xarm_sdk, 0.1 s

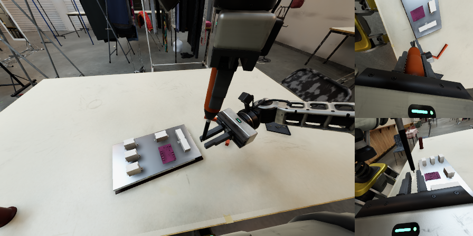R 295 -122 148, -26 94 -21, 97 26 0, 14. L 293 -112 310, 0 0 -100, 92 -39 0, 34. Base. Head -8 46. Camera 120 -12 441, 69 -10 -72, -15 -99 0
right.set_servo_cartesian([294.6, -121.7, 147.9, -179.1, -77.9, 104.2])
right.set_gripper_position(111)
left.set_servo_cartesian([293.0, -111.7, 310.1, 179.8, -0.1, 67.1])
left.set_gripper_position(266)
base.move(0.0, 0.0, 0.0)
head.move(-8.4, 46.1)

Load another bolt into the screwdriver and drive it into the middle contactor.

right.set_servo_cartesian([294.6, -121.8, 147.8, -179.2, -77.8, 104.3])
right.set_gripper_position(128)
left.set_servo_cartesian([292.4, -111.8, 311.3, 179.5, -0.2, 67.1])
left.set_gripper_position(0)
